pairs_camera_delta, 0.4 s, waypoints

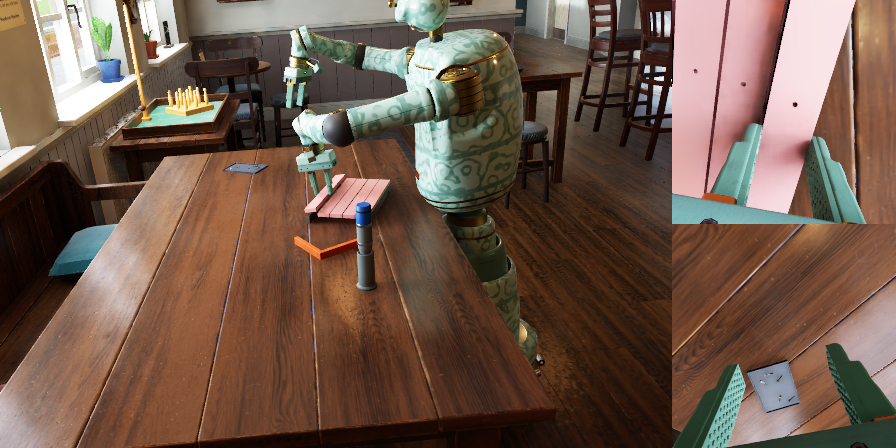R -140 -411 2042, -15 92 38, -43 28 -86, 62. L -38 -103 1853, 21 92 34, -93 9 35, 34. Base. Camera 683, -6 -92 -39

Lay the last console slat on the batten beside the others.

R: position x=+0 y=+0 z=+0 | L: position x=-1 y=+2 z=+1 rotation rx=+0.1 ry=+0.0 rz=+0.1 grip=-10 | base forward=+0 left=+0 turn_left=+0.0
